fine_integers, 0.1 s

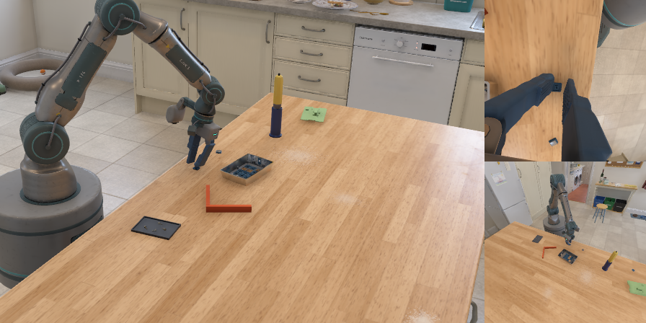R 308 361 35, -21 -9 -97, -95 24 18, 21. Base. Camera 1196 -1203 914, -37 82 -44, 90 43 3
30810,36088,3495,18032,-22900,-864,2094,0,0,0

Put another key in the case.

30772,35924,2725,19223,-21570,-1014,2092,-1,-21,-1
